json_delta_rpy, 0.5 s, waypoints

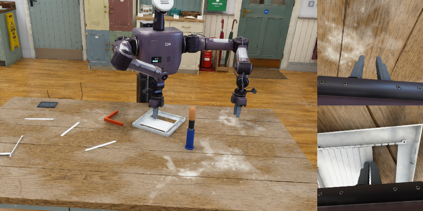R 263 -67 26, 3 -4 -100, -69 72 -5, 3. L 465 372 87, 0 -1 -100, 99 -17 0, 26. Base. Camera 1823 -579 862, -86 29 -42, 31 95 4

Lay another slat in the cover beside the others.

{"right": {"position": {"x": 4.9, "y": -6.6, "z": -2.0}, "rotation": {"roll": 1.9, "pitch": 1.2, "yaw": 0.1}, "grip": 0.06}, "left": {"position": {"x": -0.1, "y": -0.1, "z": 0.1}}, "base": {"forward": -0.1, "left": 0.3, "turn_left": 0.0}}
